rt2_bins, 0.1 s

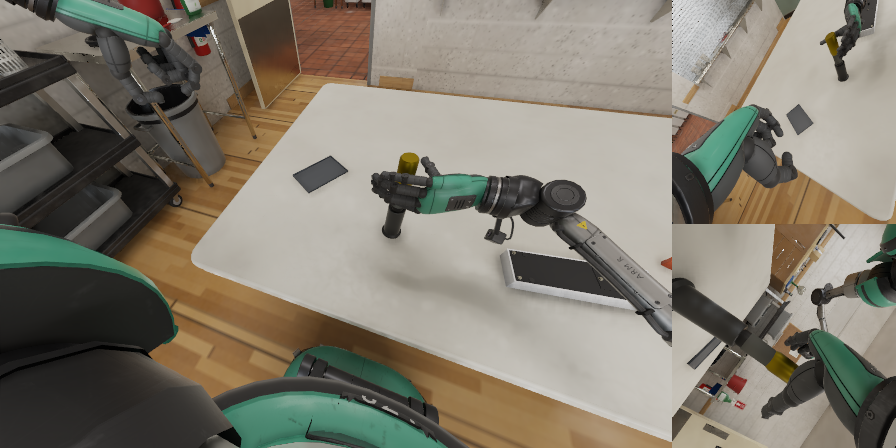R 489 33 180, 64 76 -8, -77 64 -6, 96, tips 15 -12 123, 21 106 124, 4 106 125, -12 107 122, -28 104 102. L 409 411 317, 0 0 -100, -77 64 0, 15, tips 18 -26 107, 18 -68 108, 6 -44 74, -9 -41 66, -21 -39 59. Base. Head 20 46. Camera 145 28 487, 52 24 -82, 34 -94 -6

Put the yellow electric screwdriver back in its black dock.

0 118 117 129 129 126 127 0 128 128 128 128 128 128 128 128 128 128 128 128 128 128 128 128 128 128 128 128 128 215 128 128 128 128 128 128 128 128 128 128 128 128 128 128 128 128 128 128 128 128
